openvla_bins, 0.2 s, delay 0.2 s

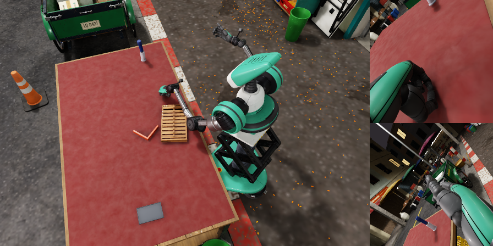R 213 -664 1944, -99 10 -10, -14 -83 53, 0, tips 64 96 80, 23 80 105, 5 84 111, -13 78 105, -32 68 91. L -149 -219 2071, -1 54 84, 75 56 -36, 0, tips 17 -39 106, 19 -52 107, 6 -43 71, -10 -40 63, -21 -39 57. Base. Camera 1579, -2 -56 -83

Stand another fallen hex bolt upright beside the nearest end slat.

128 128 128 128 128 128 0 128 128 128 128 128 128 128 128 128 128 128 128 128 128 128 128 123 122 128 128 128 0 128 128 128 128 128 128 128 128 128 128 128 128 128 128 128 128 128 128
